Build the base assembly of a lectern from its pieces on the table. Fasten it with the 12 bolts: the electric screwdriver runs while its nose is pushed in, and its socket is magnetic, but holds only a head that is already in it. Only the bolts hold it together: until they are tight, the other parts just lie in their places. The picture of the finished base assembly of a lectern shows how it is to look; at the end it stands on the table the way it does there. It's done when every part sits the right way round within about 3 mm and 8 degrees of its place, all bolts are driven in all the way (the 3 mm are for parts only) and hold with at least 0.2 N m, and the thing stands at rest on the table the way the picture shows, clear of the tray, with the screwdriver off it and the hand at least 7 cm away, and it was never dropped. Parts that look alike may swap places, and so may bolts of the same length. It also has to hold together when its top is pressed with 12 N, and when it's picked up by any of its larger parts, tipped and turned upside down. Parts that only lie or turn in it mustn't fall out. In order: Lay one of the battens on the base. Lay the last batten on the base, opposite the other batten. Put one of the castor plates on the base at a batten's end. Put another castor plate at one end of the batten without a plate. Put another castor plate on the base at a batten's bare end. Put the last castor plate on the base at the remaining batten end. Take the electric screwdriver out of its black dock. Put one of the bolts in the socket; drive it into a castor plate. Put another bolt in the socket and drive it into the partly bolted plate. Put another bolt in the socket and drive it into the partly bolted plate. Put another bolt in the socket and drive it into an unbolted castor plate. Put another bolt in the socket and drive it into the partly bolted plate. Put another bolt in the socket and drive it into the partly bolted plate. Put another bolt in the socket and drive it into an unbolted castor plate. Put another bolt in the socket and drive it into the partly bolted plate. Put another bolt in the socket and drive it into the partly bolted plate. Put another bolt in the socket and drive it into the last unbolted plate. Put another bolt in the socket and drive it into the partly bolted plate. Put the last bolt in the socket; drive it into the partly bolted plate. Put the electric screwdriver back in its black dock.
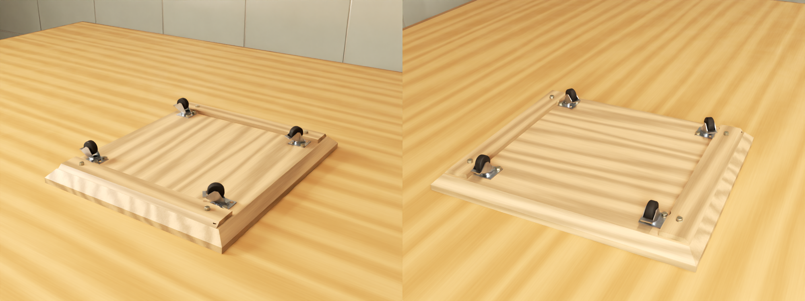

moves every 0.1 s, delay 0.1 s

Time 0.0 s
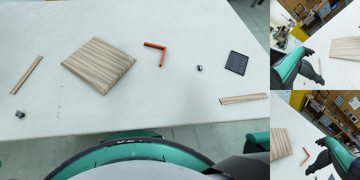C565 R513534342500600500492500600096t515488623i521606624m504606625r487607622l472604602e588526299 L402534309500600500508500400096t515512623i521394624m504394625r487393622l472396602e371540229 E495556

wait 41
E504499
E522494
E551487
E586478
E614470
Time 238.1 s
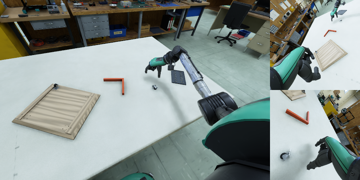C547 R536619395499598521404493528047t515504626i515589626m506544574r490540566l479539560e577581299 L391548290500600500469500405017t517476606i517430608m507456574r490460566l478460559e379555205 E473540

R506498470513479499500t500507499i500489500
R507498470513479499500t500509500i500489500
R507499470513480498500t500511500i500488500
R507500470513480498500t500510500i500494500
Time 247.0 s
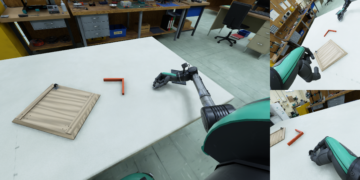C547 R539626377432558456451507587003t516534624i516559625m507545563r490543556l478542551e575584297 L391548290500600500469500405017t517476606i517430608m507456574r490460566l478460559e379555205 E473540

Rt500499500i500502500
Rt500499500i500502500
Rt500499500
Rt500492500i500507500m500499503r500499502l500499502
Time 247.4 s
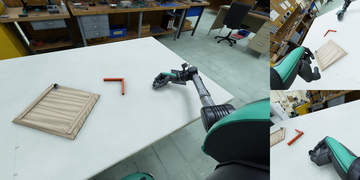C547 R539626377432559456450507587005t516533624i516562625m507545563r490543556l478542551e575584297 L391548290500600500469500405017t517476606i517430608m507456574r490460566l478460559e379555205 E473540

Rt499490500i499508500m500500504r500499504l501498503
Ri499507500m500500506r501497505l501498505
Rm500500506r500499506l500499503
Rm500500506r500500504
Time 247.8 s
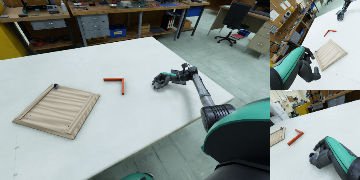C547 R539626377432559456450507587018t515523624i515570625m507544569r490540561l479540556e575584297 L391548290500600500469500405017t517476606i517430608m507456574r490460566l478460559e379555205 E473540

Ri500501500m500500502r500501503l500500502
Rm499500502r500500502
Rm499500502r500500502
Rm500500502l500500502
Rr500500501
Rm500500501
hold
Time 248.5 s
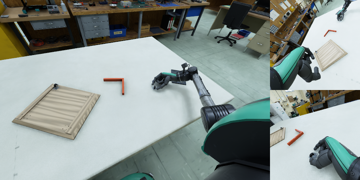C547 R539626377432559456450507587020t515523624i515571625m506544574r490541566l478540559e575584297 L391548290500600500469500405017t517476606i517430608m507456574r490460566l478460559e379555205 E473540

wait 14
R501498501
R503495502
R506491505
R509488507501499500500
R502488505505493498500t500502500i500498500
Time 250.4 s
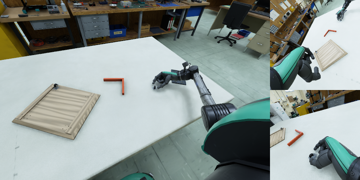C547 R541623379432559456450507587020t515523624i515571625m506544574r490541566l478540559e575581299 L391548290500600500469500405017t517476606i517430608m507456574r490460566l478460559e379555205 E473540

R489490499510485497500t501509498i501491498m500500498r500500499l501500499
R479492495513480496500t501516496i501485496m500500497r500500497l501500497
R476495493514479496500t501521494i502480494m500500497
R476495493515479496500t499493502i499506502m500500502r500500501l500500502
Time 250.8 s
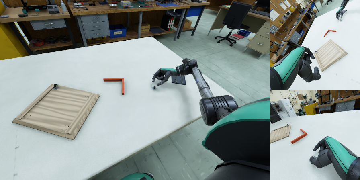C547 R536620378445569452432497573002t516534622i516560622m506544572r490541564l479540557e571578304 L391548290500600500469500405017t517476606i517430608m507456574r490460566l478460559e379554205 E473540

R478495493514479496500t499487504m500500502l500500502
R479495492514478497500m500500502
R480496491514478498500m500500501r500500501l500500501
R482497491513478498500
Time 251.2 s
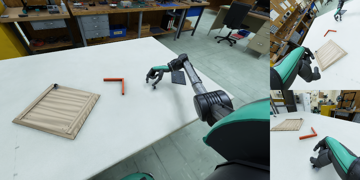C547 R528618375465581454412488546015t515525625i515568625m506544573r490541566l479540559e567577307 L391548290500600500469500405017t517476606i517430608m507456574r490460566l478460559e379554205 E473540

R482497491513478498500
R483497492513478498500
R485497492512478499500
R486497492512477500500
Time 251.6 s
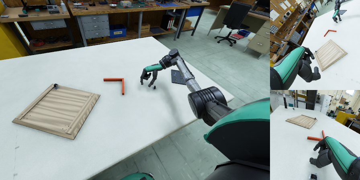C547 R521618372482591462402485512016t515524625i515569625m506544574r490540566l479539560e562575309 L391548290500600500469500405017t517476606i517430608m507456574r490460566l478460559e379554205 E473540

R487498491512477500500
R489498491511477500500
R490499492510477500500
R491499492509476500500
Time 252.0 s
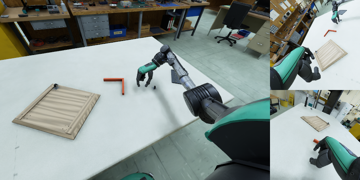C547 R516617369493596474404487475017t515524625i515569625m506544574r490540566l479539560e558574311 L391548290500600500469500405017t517476606i517430608m507456574r490460566l478460559e379554205 E473540

R492499491509476500500
R492500491509476501500
R493500492508476501500e498494504
R495499492507476501500e501490506
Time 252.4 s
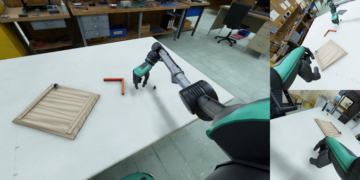C547 R513617365500599486420492441017t515524625i515569625m506544574r490540566l479539560e556572312 L391548290500600500469500405017t517476606i517430608m507456574r490460566l478460559e379555205 E473540

R498500492506475501500e503489506
R499501492505475502500e502489506
R500501492504475502500e501489506
R500500492503475502500e501488506
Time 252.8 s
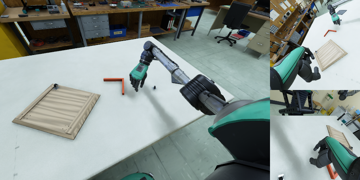C547 R512618362501600496448497415017t515524625i515569625m506544574r490540566l479539560e557568315 L391548290500600500469500405017t517476606i517430608m507456574r490460566l478460559e379554205 E473540

R502501491502475501500e502489506
R502501492502478501500e502490505
R502500495501483501500
R502500497501490501500e501494502
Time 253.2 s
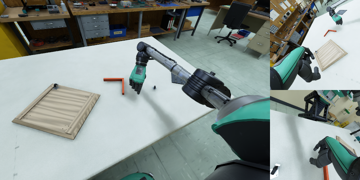C547 R512618359500600500480500402017t515524625i515569625m506544574r490540566l479539560e558564317 L391548290500600500469500405017t517476606i517430608m507456574r490460566l478460559e379554205 E473540

R501501498500496500500
hold
hold
R500499500
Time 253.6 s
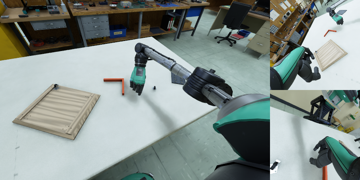C547 R512619359500600500486500401017t515524625i515569625m506544574r490540566l479539560e558563317 L391548290500600500469500405017t517476606i517430608m507456574r490460566l478460559e379555205 E473540

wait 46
Rt500498500i499504501
Rt500489502i499514502
Rt500476501i499526501
Rt500469499i500530498
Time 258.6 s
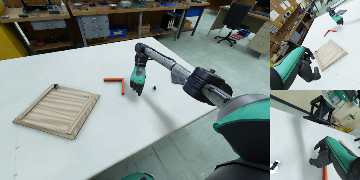C547 R512619359500600500486500401035t515514626i514583628m506544574r490540566l479539560e558563317 L391548290500600500469500405017t517476606i517430608m507456574r490460566l478460559e379555205 E473540

Rt500474497i501522496
hold
hold
hold
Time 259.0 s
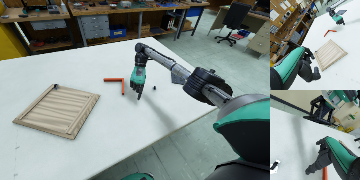C547 R512619359500600500486500401070t515488623i515603625m506544574r490540566l479539560e558563317 L391548290500600500469500405017t517476606i517430608m507456574r490460566l478460559e379555205 E473540

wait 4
R501500500500501500500t500508502i500497501
R504500502500505501500t500513502i500491501e507497501
R507500504500511501500t500515500i500488501
R511499507500518501500t500511496i500490497e517497499
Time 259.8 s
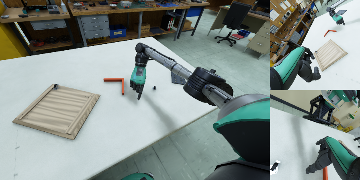C547 R514619359500600500481500402057t515498625i515596626m506544574r490540566l479539560e561562317 L391548290500600500469500405017t517476606i517430608m507456574r490460566l478460559e379555205 E473540

R514499508499523501500t500509492i500491491
R515499509499525501500t501511484i500489484
R514500509499525501500t501509486i501489485
R514500509500524501500t501510490i501490491
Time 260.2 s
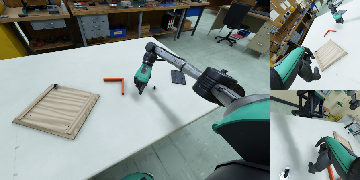C547 R519618363498600499449499414034t516513613i515580613m506544574r490540566l479539560e569562315 L391548290500600500469500405017t517476606i517430608m507456574r490460566l478460559e379554205 E473540

R514500509500524501500t501511496i502490497
R515499509500525501500t501510498i501494499
R515499509500525501500t501509500i501495500
R515499509499524501500t500501500i500499500
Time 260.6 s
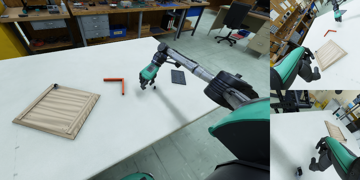C547 R525618367497600500421498438017t517525606i517570608m506544574r490540566l479539560e579563310 L391548290500600500469500405017t517476606i517430608m507456574r490460566l478460559e379555205 E473540

R514500509499524501500t500500499i501493498m500500499r500500499l500500499
R514500509500524501500t501510495i503484493m500500497r500500497l500500497
R514500510500525501500t502521490i505476487
R515500510500525501500t502520492i503483491m500500497r500500497l501501497
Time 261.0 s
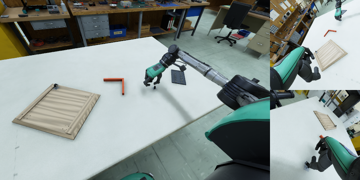C547 R531618371496600500404496471004t518531604i519558603m506544572r490540564l479539558e588562305 L391548290500600500469500405017t517476606i517430608m507456574r490460566l478460559e379555205 E473540

R514501509500524501500t499493504i497512507m500500502r500500502l500500502
R512504508500521501500t499490504r500500502l500500502
R510508507500518501500t499489504
R506512504500511501500t500495502m500500501r500500501l500500501
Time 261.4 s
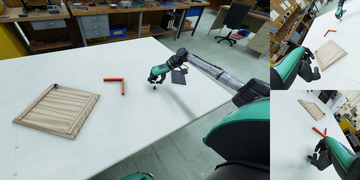C547 R537620375495600501400495504007t517531605i518563607m506544573r490540565l479540558e595560300 L391548290500600500469500405017t517476606i517430608m507456574r490460566l478460559e379555205 E473540

R502514502500504500500m500500501r500500501
R500515501
R499514500
R500511500
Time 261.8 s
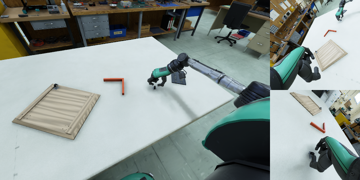C547 R538626376495600501401495511011t518528606i517565608m506544574r490540566l478540559e594563300 L391548290500600500469500405017t517476606i517430608m507456574r490460566l478460559e379555205 E473540

R500508499
hold
hold
hold
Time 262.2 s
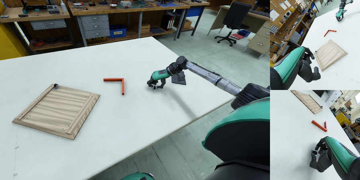C547 R538629375495600501401495511011t518528606i517565608m506544574r490540566l478540559e593563300 L391548290500600500469500405017t517476606i517430608m507456574r490460566l478460559e379555205 E473540

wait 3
R500501500
R500503500
R500504500
R500505499
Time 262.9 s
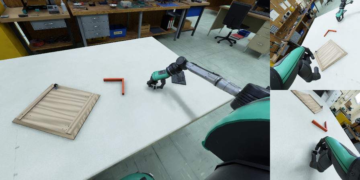C547 R538630376495600501401495511011t518528606i517565608m506544574r490540566l478540559e593564300 L391548290500600500469500405017t517476606i517430608m507456574r490460566l478460559e379555205 E473540

R500504499
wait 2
Rt500503500i501497500
Rt500501499i500498499
Rt500504499i501496498m500500498r500500499l501500499
Rt500506498i501495497m500500497r500500497l501500497
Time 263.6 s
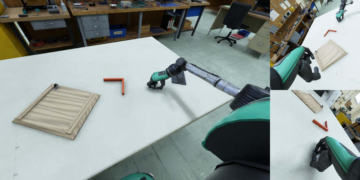C547 R538631375495600501401495511008t518530606i518563607m506544574r490540566l479540559e593564300 L391548290500600500469500405017t517476606i517430608m507456574r490460566l478460559e379555205 E473540

Ri501495498m500500497
Ri500496499m500500497r500500497
Rt500503499m500500497r500500497l500500498
Ri500497499m500500497l500500498
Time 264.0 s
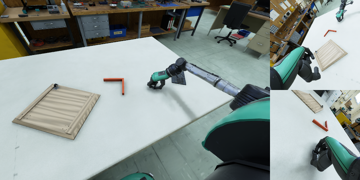C547 R538631375495600501401495511001t518535605i518559606m506544570r490540562l479540556e593564300 L391548290500600500469500405017t517476606i517430608m507456574r490460566l478460559e379555205 E473540

Rt501504499i501496499m500500497r500500497l500500498
Rm500500497r500500497l500501498
Ri501495499m500500497l500501498
Rt500505498m500500497r500501498l500501498
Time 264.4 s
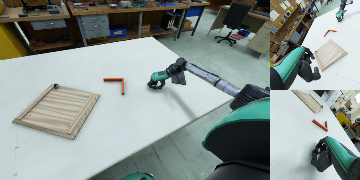C547 R538631375495600501401495511001t518535605i519559606m506544566r490540558l479540553e593564300 L391548290500600500469500405017t517476606i517430608m507456574r490460566l478460559e379555205 E473540

Rr500501498l500501498
Ri500495498m500501498
Rr499501499l500501499
hold
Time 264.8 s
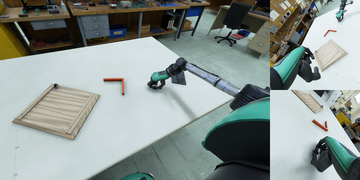C547 R538631375495600501401495511001t518535605i518559607m506545563r490542556l478542551e593564300 L391548290500600500469500405017t517476606i517430608m507456574r490460566l478460559e379555205 E473540

Rr500502499
hold
hold
hold
Rr499500500
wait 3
R500498501
R500496501
R500493500i501494497
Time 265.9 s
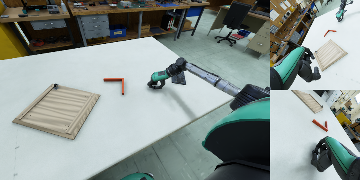C547 R538630376495600501401495511001t518535605i518559607m506545563r490543556l478542551e593564300 L391548290500600500469500405017t517476606i517430608m507456574r490460566l478460559e379555205 E473540

R500489499
R500484499
R499479499500502500500e508488499
R489479497500509500500
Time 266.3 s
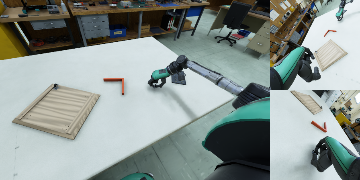C547 R537625375495600501401495511001t518535606i518558607m506545563r490543556l478542551e595561300 L391548290500600500469500405017t517476606i517430608m507456574r490460566l478460559e379554205 E473540

R478483495500518500500
R470490494499523500500
R467494495500525501500
R465496494500526501500t500505498
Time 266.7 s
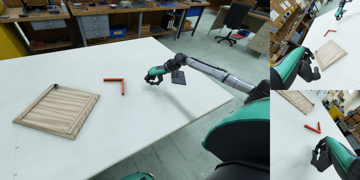C547 R528619374496600502408496538001t518535606i518558607m506545563r490543556l478542551e599557298 L391548290500600500469500405017t517476606i517430608m507456574r490460566l478460559e379555205 E473540

R465496492500526500500
R465496492500526500500
R466496493500526501500
R466496494500526501500
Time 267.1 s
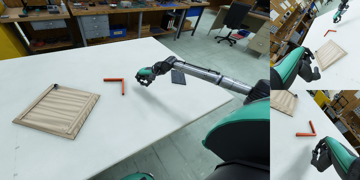C547 R513618371497600503428495570001t517535606i518558607m506545563r490543556l478542551e596560300 L391548290500600500469500405017t517476606i517430608m507456574r490460566l478460559e379555205 E473540

R466495494500526500500
R466495494500527500500
R466495494501527500500
R465497494500527499500e456523512
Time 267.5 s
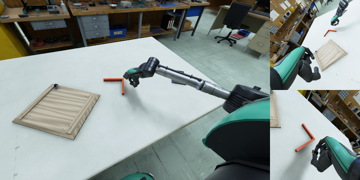C547 R498616368497600505461495592001t517535606i518558607m506545563r490543556l478542551e583571304 L391548290500600500469500405017t517476606i517430608m507456574r490460566l478460559e379555205 E473540

R465498494500526499500
R465497495500526499500
R465497494500527499500
R465497493499527499500
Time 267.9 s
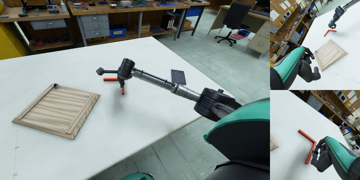C547 R483614366499600506499494600001t517535606i518558607m506545563r490543556l478542551e560578307 L391548290500600500469500405017t517476606i517430608m507456574r490460566l478460559e379554205 E473540

R466497493499526499500
R466497493500526499500
R466497492500526499500
R465497492500526499500
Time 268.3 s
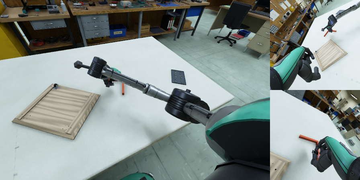C547 R468612363502600505537495593001t517535606i518558607m506545563r490543556l478542551e534578307 L391548290500600500469500405017t517476606i517430608m507456574r490460566l478460559e379554205 E473540

R465497493500525500500
R471497494500521500500
R480498495500515500500e464477494
R490499497500508500500
